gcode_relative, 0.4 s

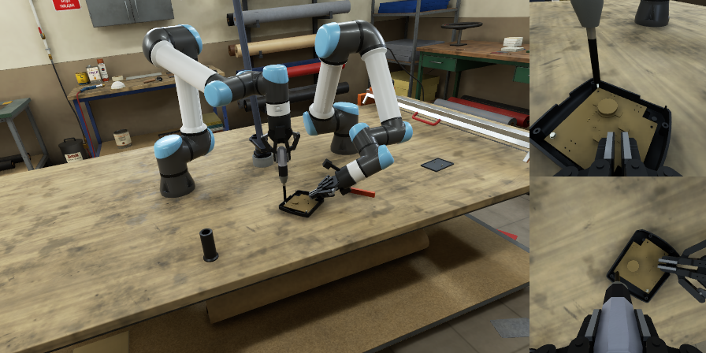R 429 -64 216, 0 0 -100, 36 93 0, 31. L 448 50 43, -37 -78 -50, -91 42 1, 6. Camera 1444 -449 684, -85 27 -45, 34 94 -9

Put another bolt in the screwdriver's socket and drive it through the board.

T1 G91 G1 X1.1 Y0.6 Z-5.3 A0.0 B0.0 C0.0 S21.6
T2 G91 G1 X0.0 Y-1.0 Z-3.6 A0.0 B0.0 C0.0 S8.0
